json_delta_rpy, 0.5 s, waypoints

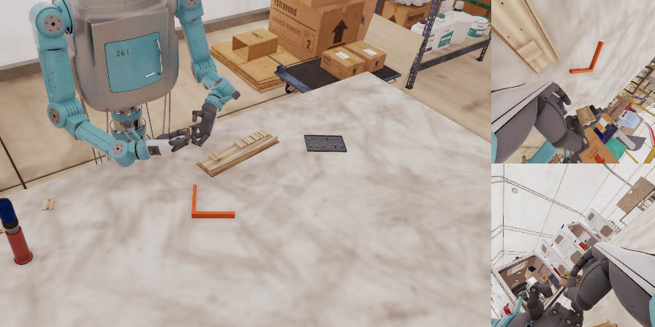R 494 8 172, -3 99 14, 96 -1 27, 0, tips 17 36 106, 19 54 108, 7 45 63. L 475 30 164, 33 -90 30, -27 22 94, 30, tips 16 -16 107, 16 -78 107, 7 -43 74. Base. Camera 1553 -586 1060, -61 47 -64, 58 82 6

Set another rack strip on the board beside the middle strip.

{"right": {"position": {"x": 0.1, "y": -0.1, "z": 0.0}, "thumb": {"thumb_x": 0.8, "thumb_y": 4.8, "thumb_z": -2.5}, "index": {"index_x": 1.0, "index_y": -5.4, "index_z": -3.4}, "middle": {"middle_x": 0.0, "middle_y": -0.7, "middle_z": 0.6}}, "left": {"position": {"x": 20.1, "y": -31.7, "z": 8.1}, "rotation": {"roll": -1.6, "pitch": -4.2, "yaw": -0.1}, "thumb": {"thumb_x": 0.1, "thumb_y": 0.2, "thumb_z": 0.0}, "index": {"index_x": 0.0, "index_y": -0.2, "index_z": 0.0}, "middle": {"middle_x": 0.0, "middle_y": 0.0, "middle_z": 0.1}}}
